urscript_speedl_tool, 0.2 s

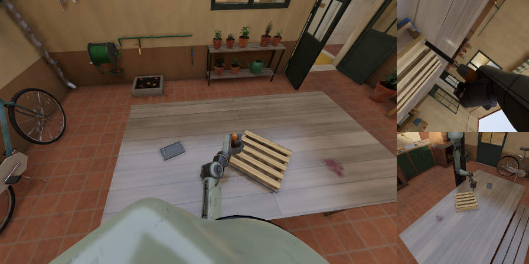R 253 637 464, 97 3 26, -26 6 96, 0, tips 44 76 123, 27 49 77, 7 48 77, -14 45 70. Base. Head 50 50. Camera 845, 0 77 64, 100 0 0

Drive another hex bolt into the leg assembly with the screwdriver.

speedl(in_tool([0.005, 0.002, 0.005, 0.00, 0.00, 0.00]), a=5)
rq_move(255)
set_thumb([0.000, 0.000, 0.000])
set_index([0.000, 0.000, 0.000])
set_middle([0.000, 0.000, 0.000])
set_ring([0.005, 0.000, 0.000])
set_base([0.000, 0.000, 0.00])
set_head([0.00, 0.00])
